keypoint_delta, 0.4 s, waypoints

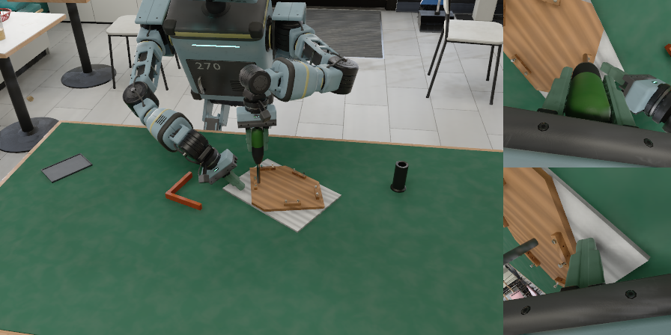R -70 971 1249, 64 76 -2, -76 65 4, 0. L -11 810 1228, 1 99 -10, -100 0 -7, 36. Base. Camera 1752, -2 59 81, 100 4 0

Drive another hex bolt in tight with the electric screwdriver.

R502505500497502500496502500 L552500460509500509483500491 B500500500
